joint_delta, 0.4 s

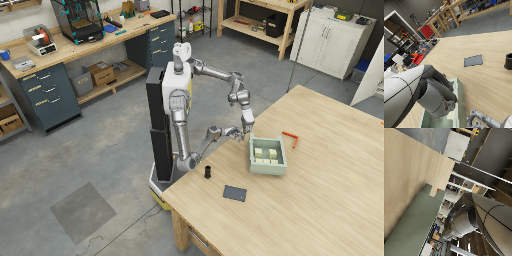R joints 8 38 -60 118 -55 -58 7, 524 -161 142, 84 -48 -26, 50 86 4, 0, tips 19 45 122, 20 56 123, 7 48 69, -11 46 61. L joints 74 15 -64 106 56 -77 35, 522 -202 283, -1 8 -100, -41 91 8, 21, tips 16 -31 133, 26 -68 134, 7 -70 134, -11 -46 60. Torso joints 771. Base. Camera 288 -1589 1554, -7 73 -68, 100 8 -1

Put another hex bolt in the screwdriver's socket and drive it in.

R500500500500500500499500t501504499i501496498m500500500r500500500 L497500498501495499506485t492466485i497512496m499518491r500501500
